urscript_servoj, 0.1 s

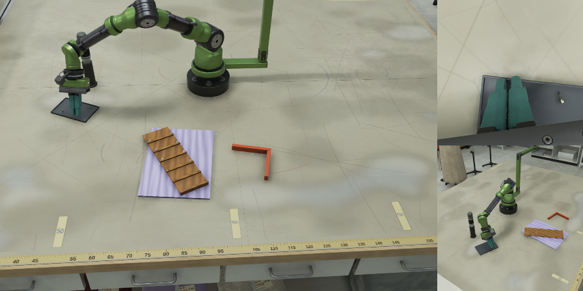R joints 50 52 -41 88 46 71 52, 188 -487 31, 38 -6 -92, -16 -99 0, 6. Camera 1506 -98 1079, -73 7 -68, 8 100 2
servoj([0.8786, 0.9111, -0.7214, 1.5306, 0.8041, 1.2348, 0.9017])
rq_move(238)

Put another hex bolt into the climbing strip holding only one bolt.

servoj([0.7670, 0.9004, -0.8122, 1.6369, 0.9663, 1.0902, 1.1753])
rq_move(242)
